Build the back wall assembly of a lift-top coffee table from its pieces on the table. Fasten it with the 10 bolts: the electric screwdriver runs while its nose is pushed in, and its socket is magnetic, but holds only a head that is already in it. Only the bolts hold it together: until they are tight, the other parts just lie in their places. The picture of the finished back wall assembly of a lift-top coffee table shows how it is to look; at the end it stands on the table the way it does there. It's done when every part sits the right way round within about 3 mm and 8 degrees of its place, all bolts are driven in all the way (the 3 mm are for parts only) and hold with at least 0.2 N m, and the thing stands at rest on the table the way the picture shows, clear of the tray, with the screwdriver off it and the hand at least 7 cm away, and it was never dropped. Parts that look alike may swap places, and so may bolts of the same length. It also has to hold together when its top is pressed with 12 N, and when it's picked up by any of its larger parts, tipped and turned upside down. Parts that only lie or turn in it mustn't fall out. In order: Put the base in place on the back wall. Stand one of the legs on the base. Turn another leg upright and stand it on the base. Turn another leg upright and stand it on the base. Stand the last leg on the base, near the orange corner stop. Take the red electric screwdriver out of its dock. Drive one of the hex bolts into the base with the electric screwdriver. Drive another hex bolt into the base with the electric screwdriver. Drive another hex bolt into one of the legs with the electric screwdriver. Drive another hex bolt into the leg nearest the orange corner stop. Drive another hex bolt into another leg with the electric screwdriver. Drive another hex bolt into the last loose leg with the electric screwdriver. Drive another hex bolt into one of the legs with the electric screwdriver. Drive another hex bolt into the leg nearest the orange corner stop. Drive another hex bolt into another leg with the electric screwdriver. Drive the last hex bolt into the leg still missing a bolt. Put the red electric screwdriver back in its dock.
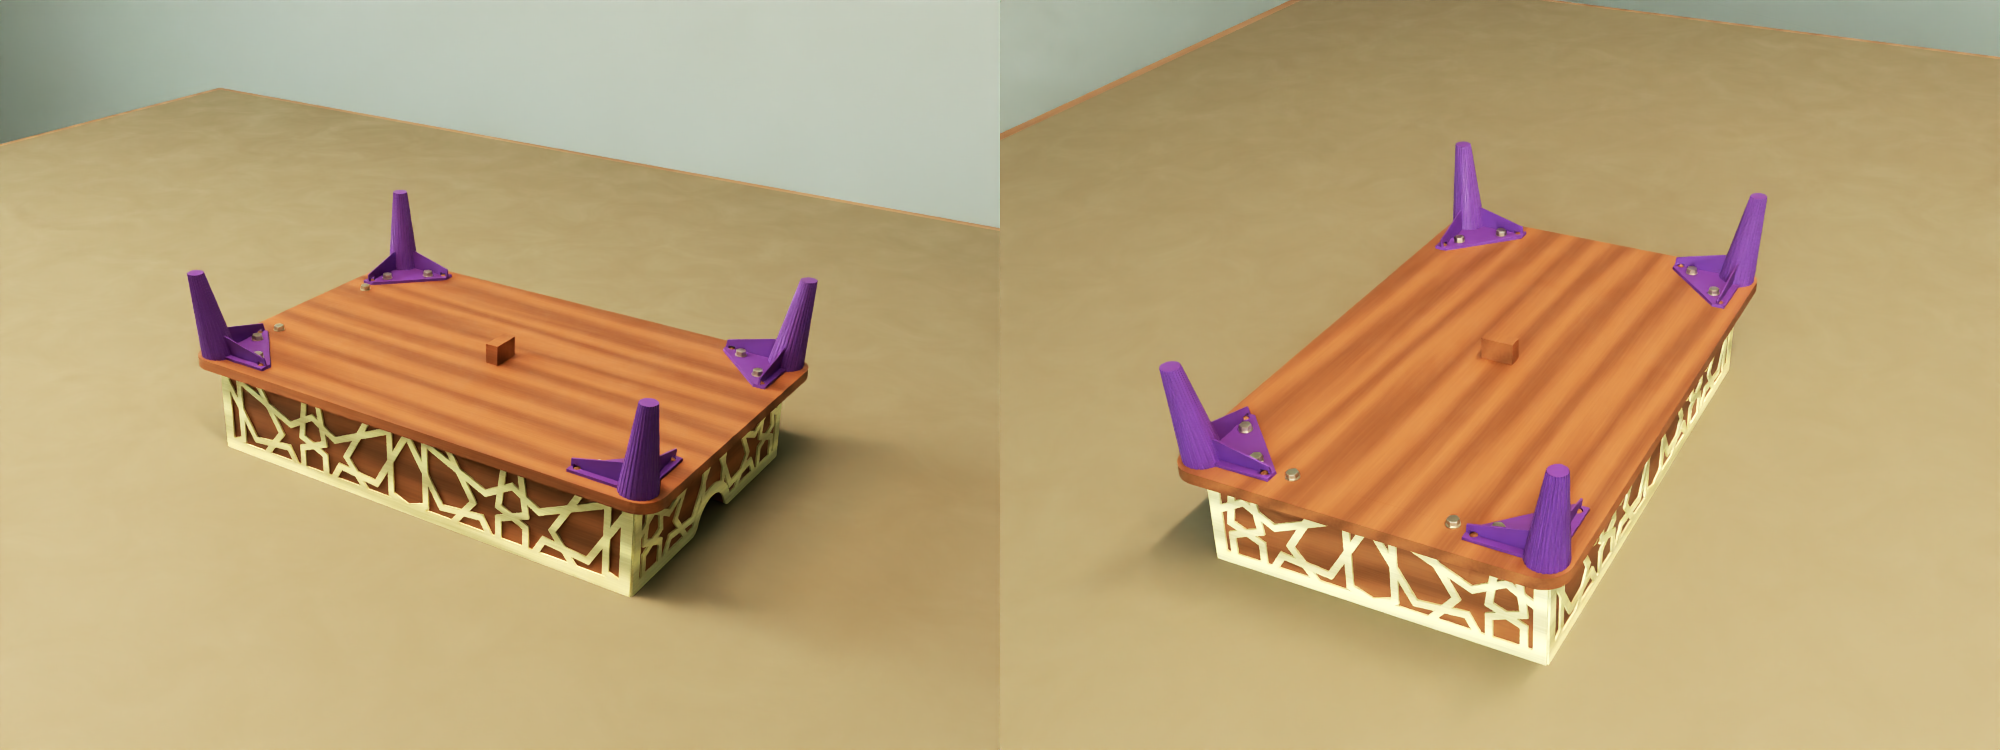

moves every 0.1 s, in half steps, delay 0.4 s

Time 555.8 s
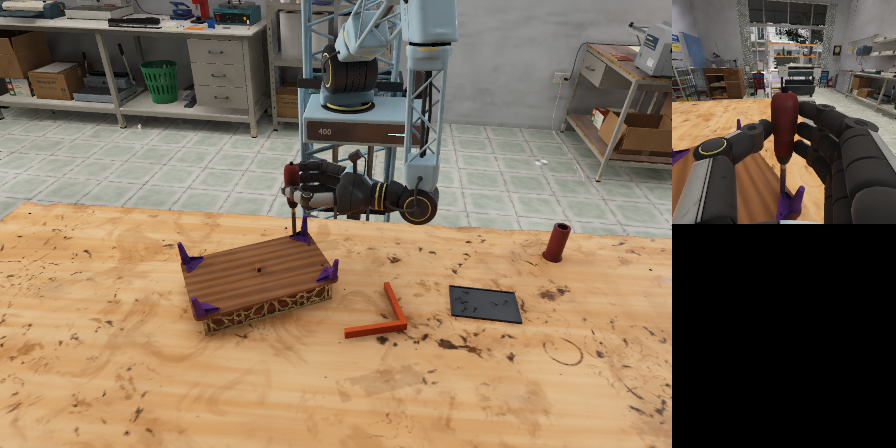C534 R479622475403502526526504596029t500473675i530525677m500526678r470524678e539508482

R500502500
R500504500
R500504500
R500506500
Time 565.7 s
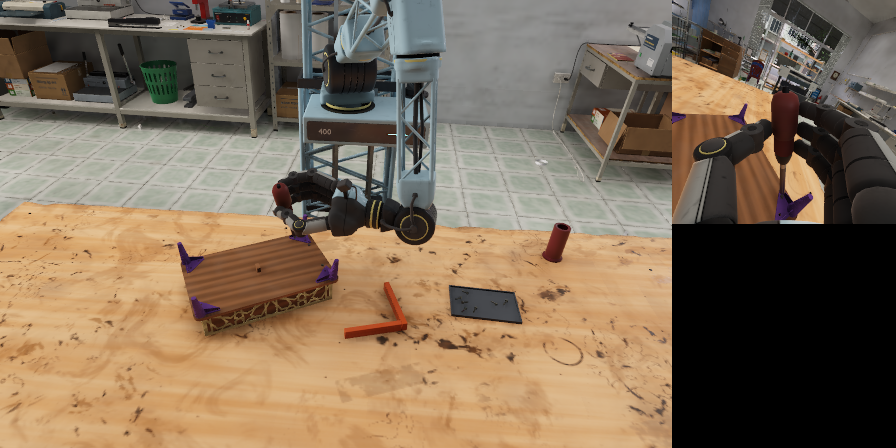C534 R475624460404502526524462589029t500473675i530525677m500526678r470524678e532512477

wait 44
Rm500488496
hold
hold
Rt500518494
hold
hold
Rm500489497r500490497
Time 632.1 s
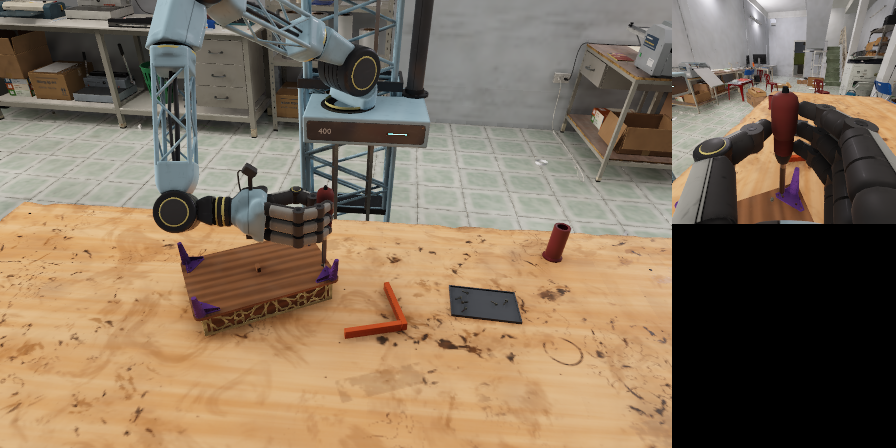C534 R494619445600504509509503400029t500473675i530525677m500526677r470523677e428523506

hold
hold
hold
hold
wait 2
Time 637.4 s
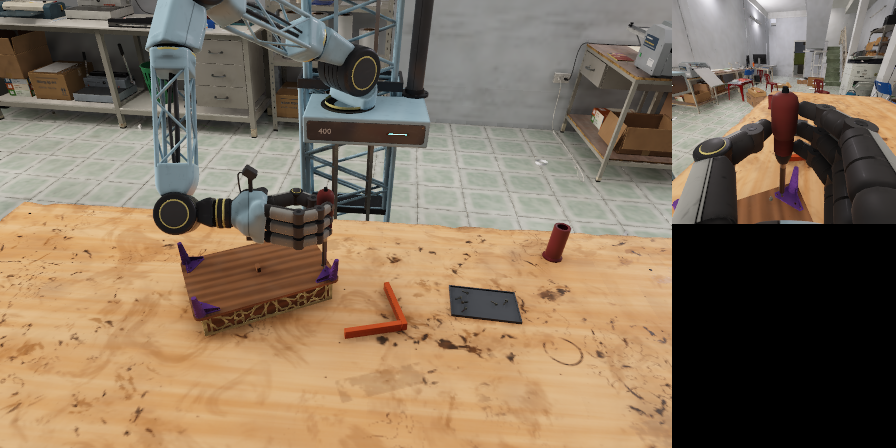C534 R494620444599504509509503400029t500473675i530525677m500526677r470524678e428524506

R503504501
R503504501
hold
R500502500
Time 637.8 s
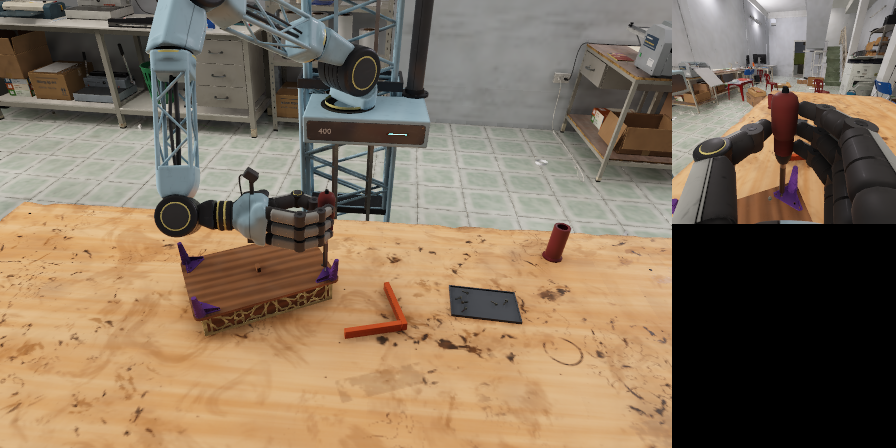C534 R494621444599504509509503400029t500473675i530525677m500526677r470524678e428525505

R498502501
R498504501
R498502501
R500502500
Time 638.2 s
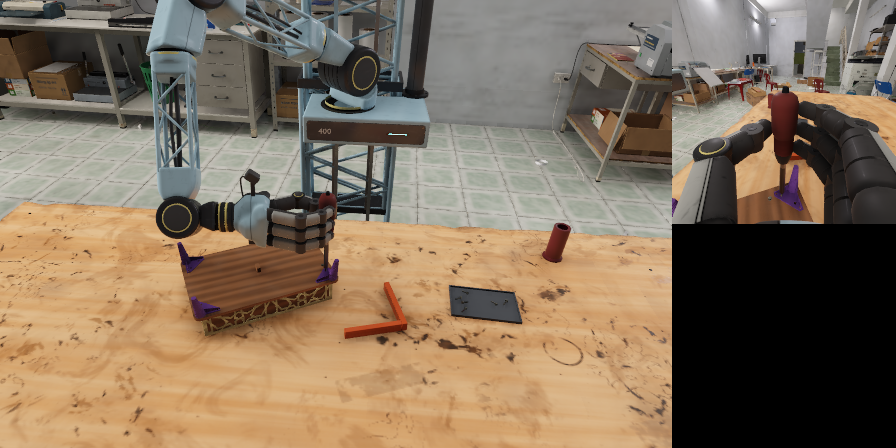C534 R495622444599504509509503400029t500473675i530525677m500526677r470524677e428525505

R500504500
R500504500
R500504500
hold
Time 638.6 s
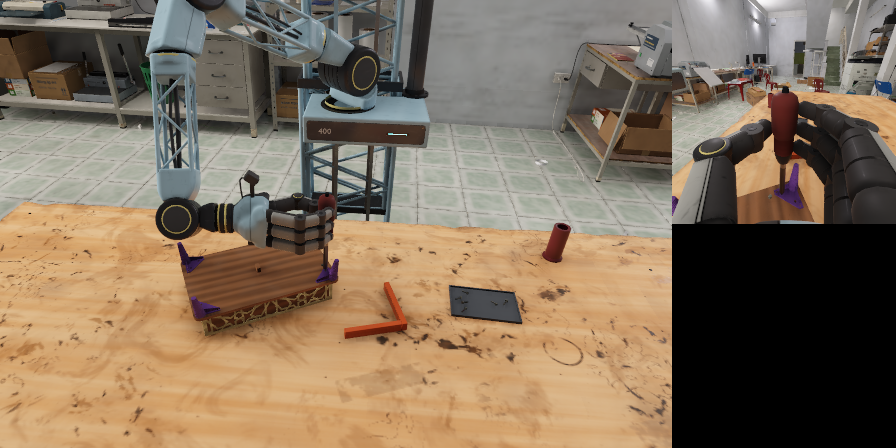C534 R494623444600504509509503400029t500473675i530525677m500526677r470524678e427526505

R500506500
R500498500
hold
hold
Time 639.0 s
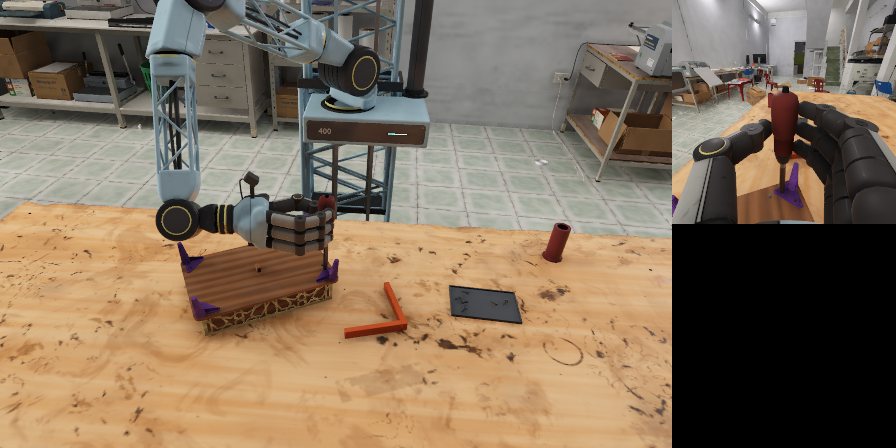C534 R494623444600504509509503400029t500473675i530525677m500526677r470524677e427527504

hold
hold
hold
hold
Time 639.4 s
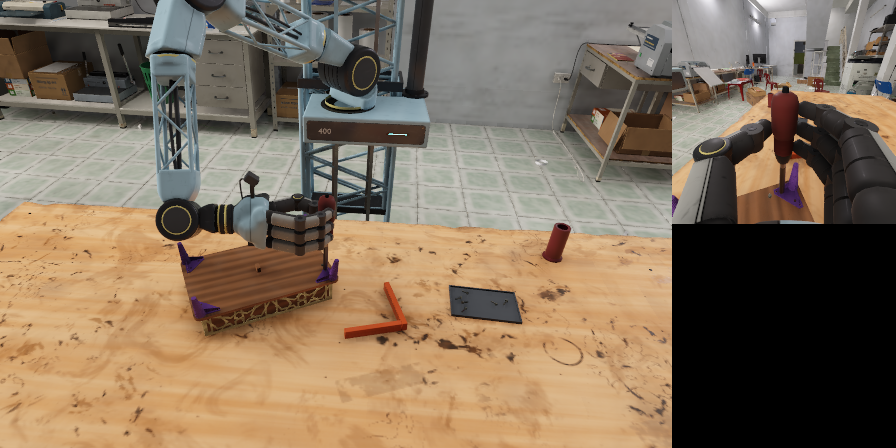C534 R494623444600504509509503400029t500473675i530525677m500526677r470524678e427526505

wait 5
R501500502
R501502502
hold
R498504501
R498506501
R500506500
R501506497
R502504499
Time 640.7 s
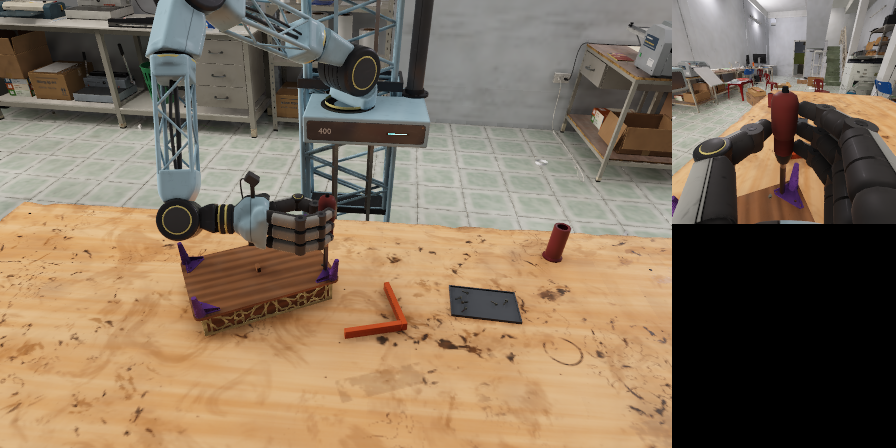C534 R495623444600504509509503400029t500473675i530525677m500526677r470524678e427526505

hold
R501504502
hold
R498504501
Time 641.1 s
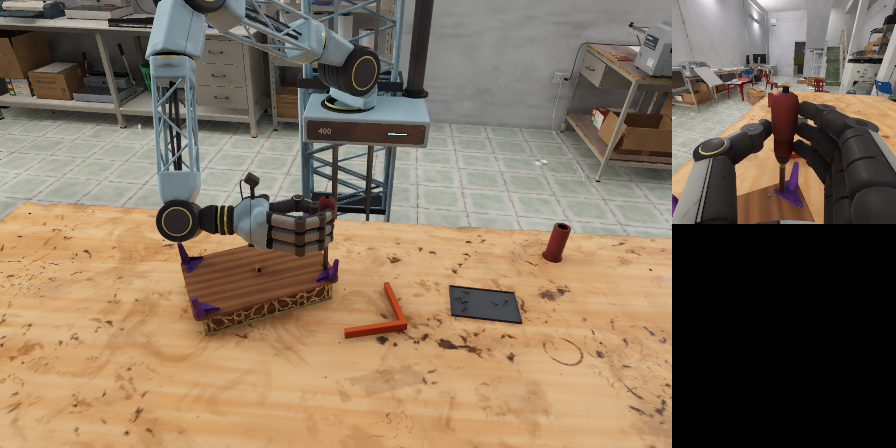C534 R495624444600504509509503400029t500473675i530525677m500526677r470523678e427527504

hold
R498504501
hold
R497504499
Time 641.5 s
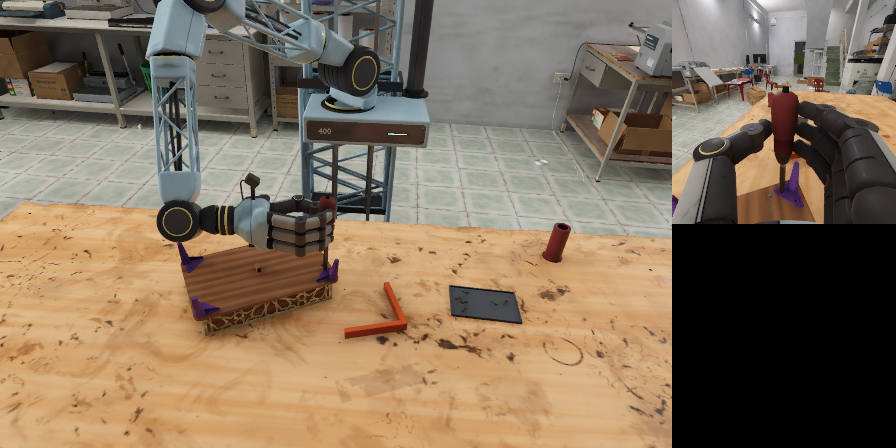C534 R495624444600504509509503400029t500473675i530525677m500526677r470523678e427527504

hold
R499504498
hold
R502504499
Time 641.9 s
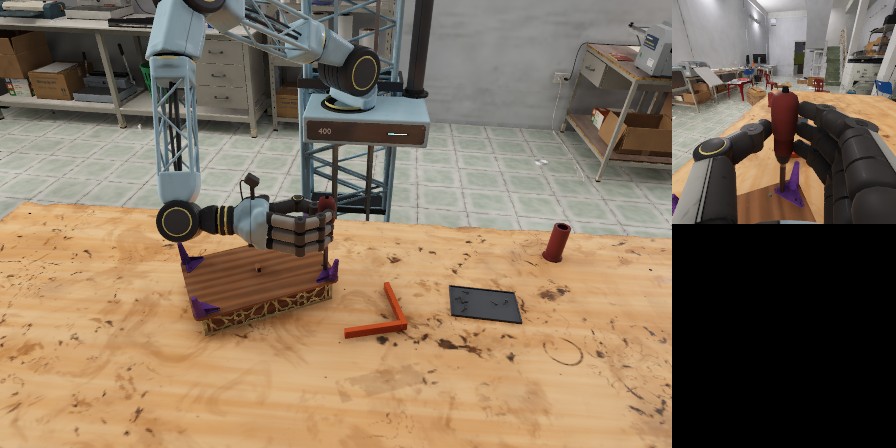C534 R494624444600504509509503400029t500473675i530525677m500526677r470524678e427527504

hold
hold
R500504500
hold
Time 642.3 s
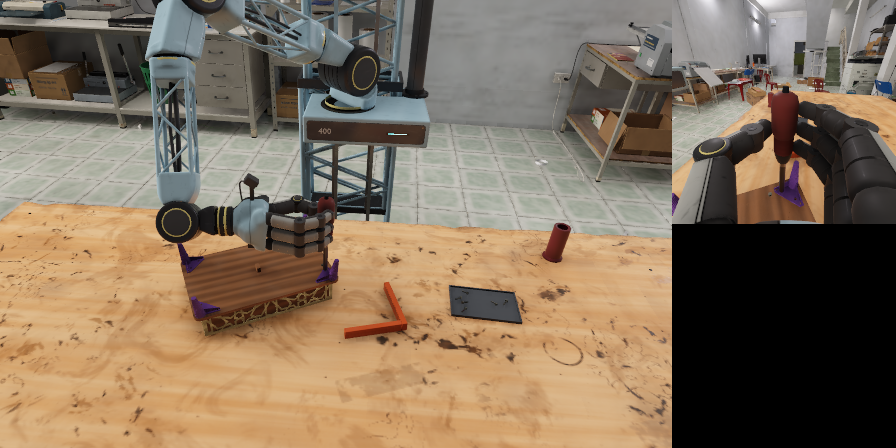C534 R494624444600503509509503400029t500473675i530525677m500526677r470523678e427528504

hold
R500504500
hold
R500504500
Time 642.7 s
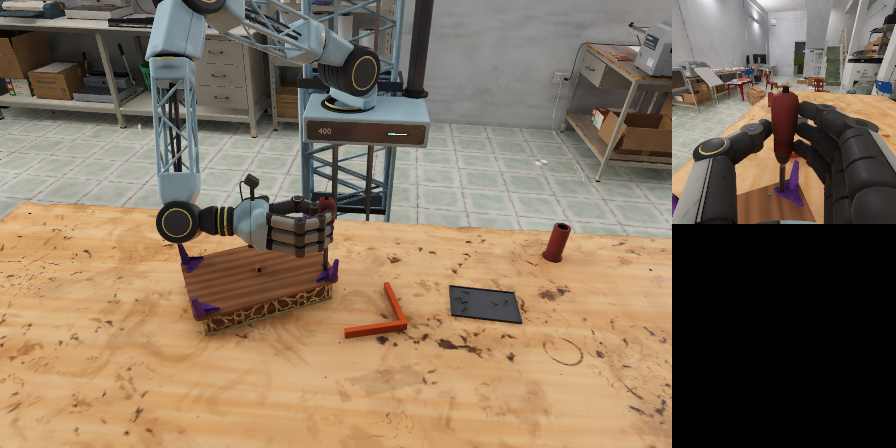C534 R494624444600503509509503400029t500473675i530525677m500526677r470523678e427528504

hold
R500504500
hold
R500504500
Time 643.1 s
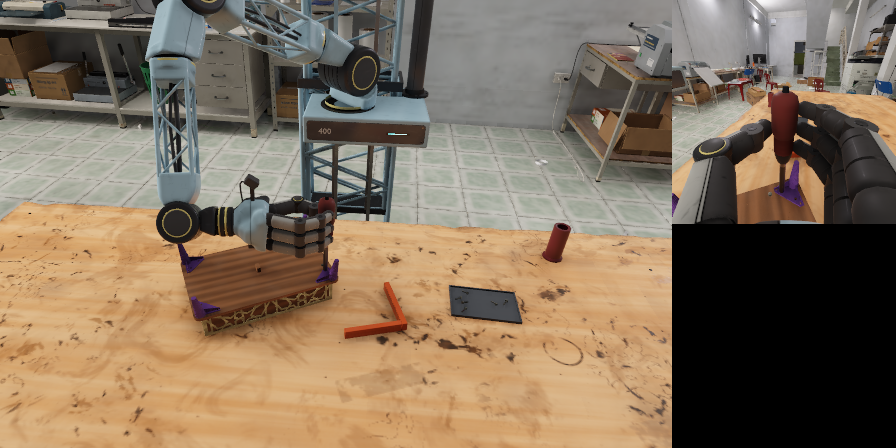C534 R494625444600503509509503400029t500473675i530525677m500526677r470523678e427528504

R500504500
hold
R500504500
hold
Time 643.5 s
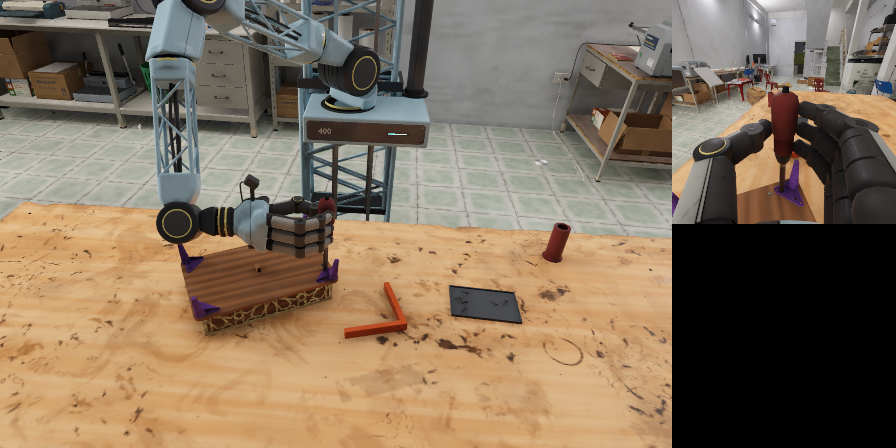C534 R494625444600503509509503400029t500473675i530525677m500526677r470523678e427528504

hold
R500504500
hold
R500504500
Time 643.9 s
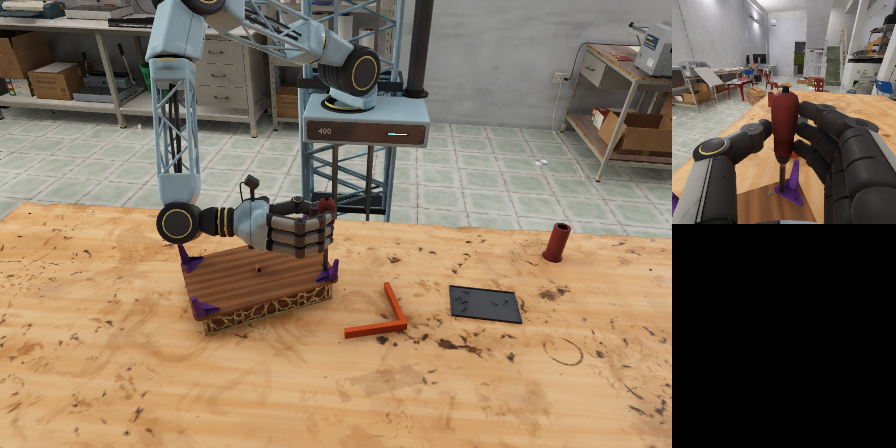C534 R494625444600503509509503400029t500473675i530525677m500526677r470524678e427528504

R500504500
hold
R500504500
Rt500517495i500486495m500488497r500488496
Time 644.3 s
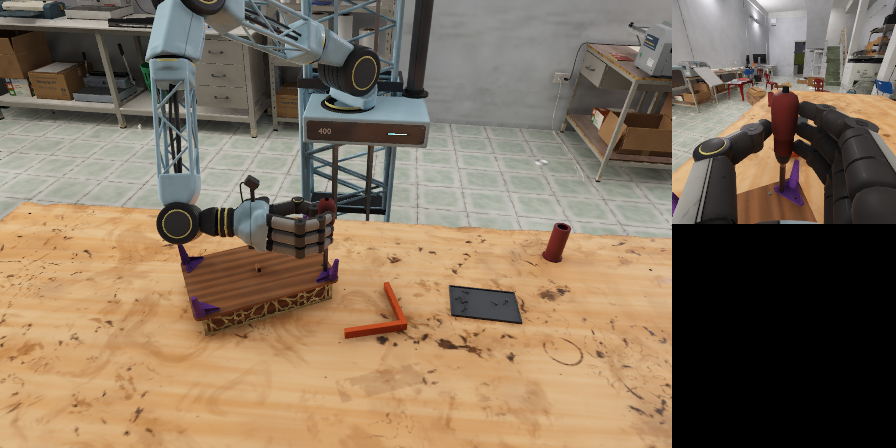C534 R494625444600503509509503400029t500473675i530525677m500526677r470524678e427528504

Rt500517494r500489496
R500504500t500518494m500489497
Ri500488496
hold
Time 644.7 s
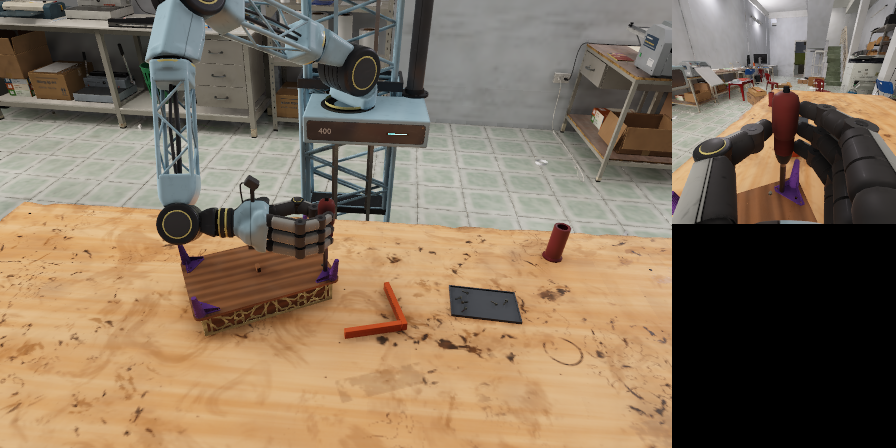C534 R494625444599503510510503401029t500474675i530526678m500527678r470524678e427528504

R500506500
hold
hold
hold
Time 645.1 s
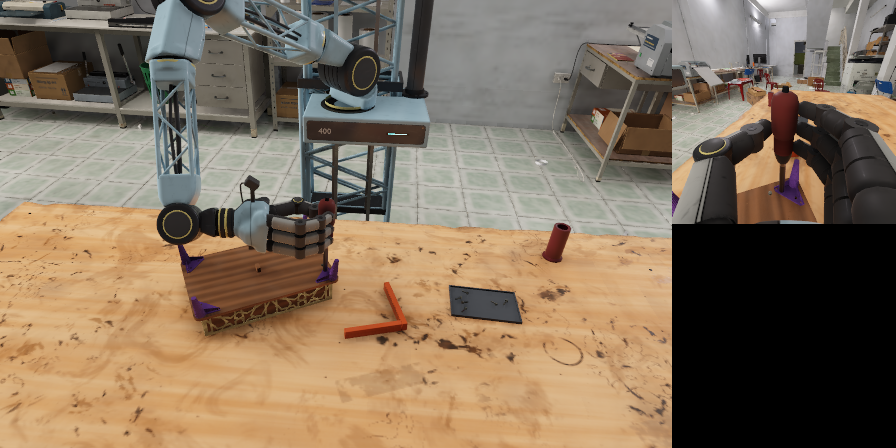C534 R494625444599503509509503400029t500473675i530525677m500526678r470523677e427528504

hold
hold
hold
hold
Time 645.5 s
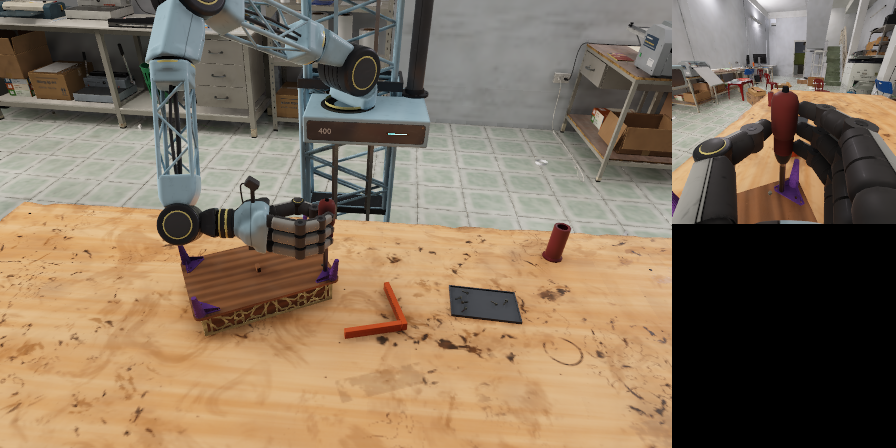C534 R494626444599503509509503400029t500473675i530525677m500526678r470523677e426529504

hold
hold
R500502500
R500498500
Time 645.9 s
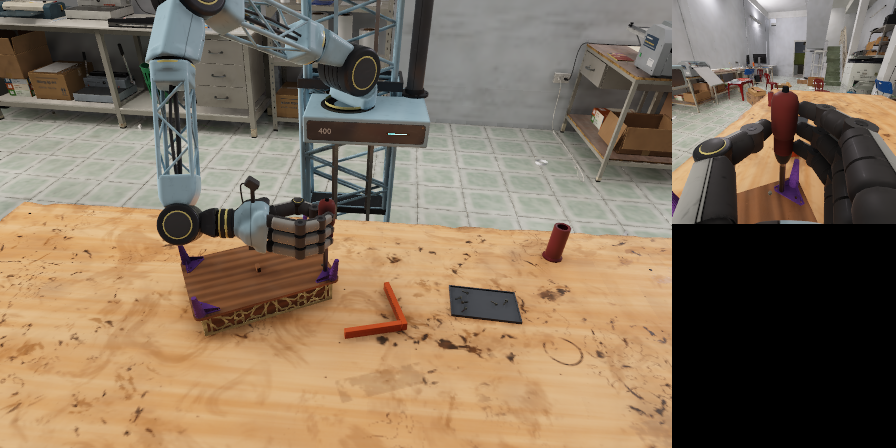C534 R494626444599503509509503400029t500473675i530525677m500526678r470523677e426529504

R499496498504500500500
R500498491511500499500
R501502484518500500500r500490497
R501504477525500500500
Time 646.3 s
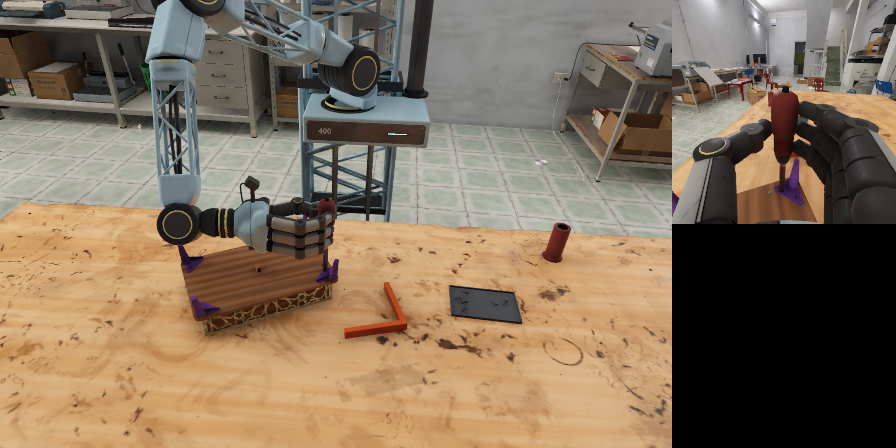C534 R494625444600503509509503400029t500473675i530525677m500526678r470523677e427528504

R500504470528500501500
R501506468531500499500
R500510466531502499500
R501512468530500500500t500519493
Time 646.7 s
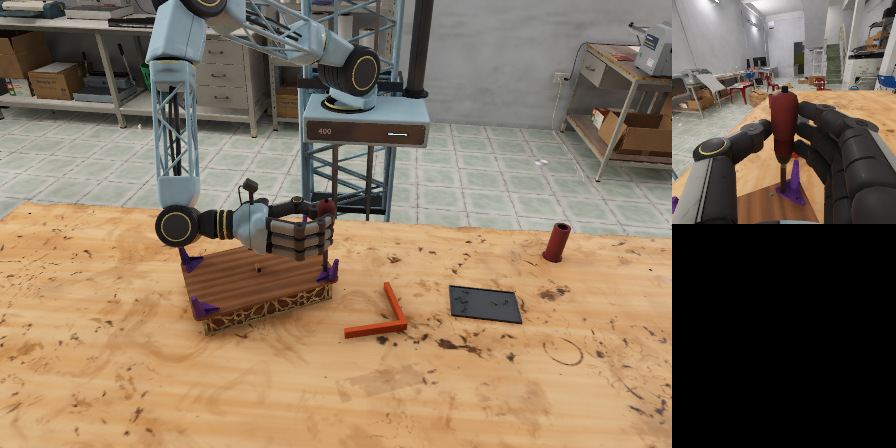C534 R494625442599502510509512401029t500473675i530525677m500526678r470524678e427529503

R502510470527500499500
R503510476522500500500
R502510483516502501500
R500506491509502500500
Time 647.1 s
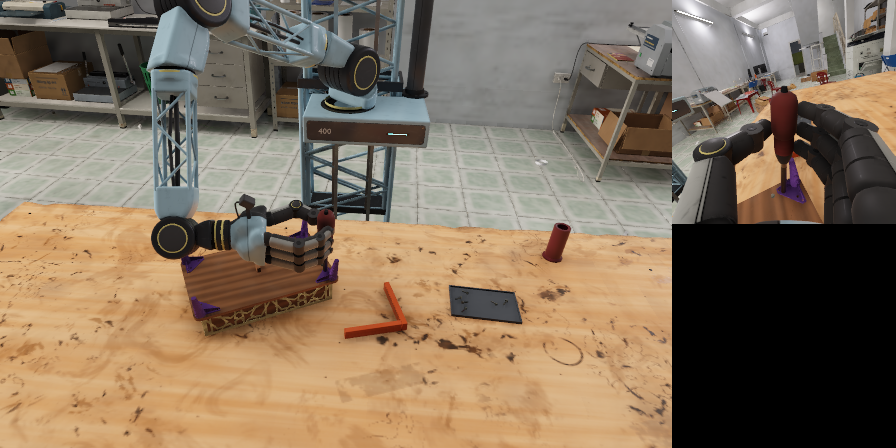C534 R494626435600500510509532406029t500473676i530524677m500526678r470524678e430532497

R502502495504500500500
R500496496
R502492495
R502484495
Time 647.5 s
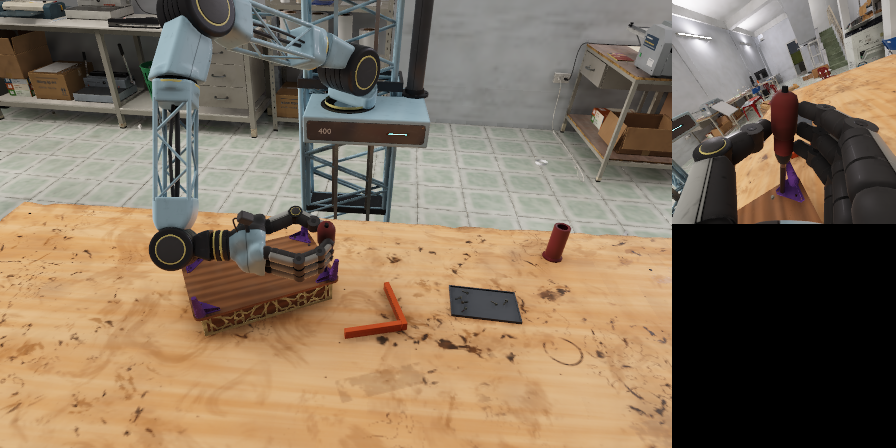C534 R494628431600499510509544411029t500473675i530525677m500526678r470524678e432536493

R503480492
R502478490
R500482491
hold
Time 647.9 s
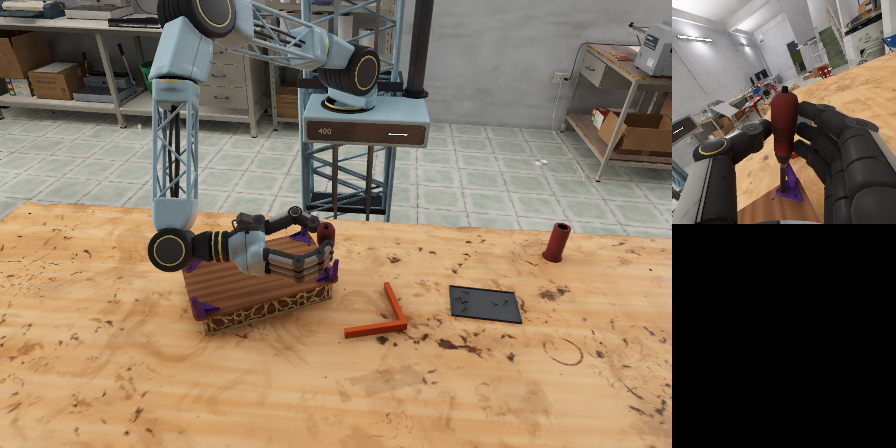C534 R494627430599499510509545411029t500473675i530525677m500526678r470524678e433536493

hold
hold
hold
hold
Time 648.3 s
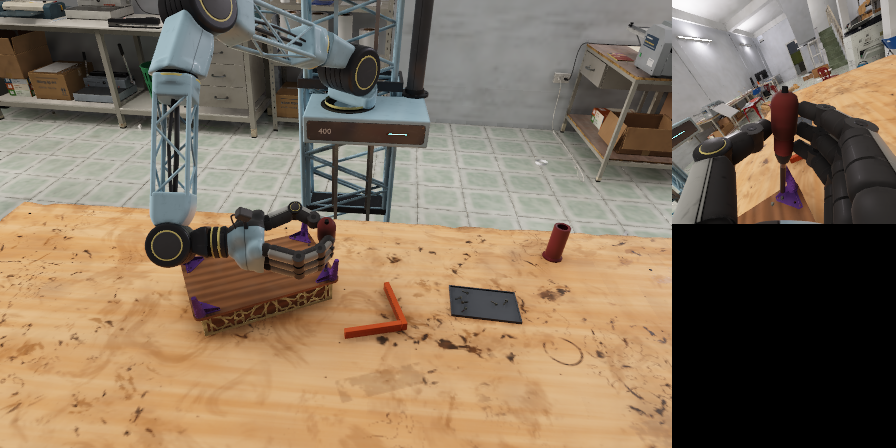C534 R495623428599499510509545411029t500473675i530525677m500526678r470524678e434534493

hold
hold
hold
hold
hold
hold
hold
hold
hold
hold
hold
hold
hold
hold
Ri500489497
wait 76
Rm500489496
hold
hold
hold
hold
Rm500489497
hold
hold
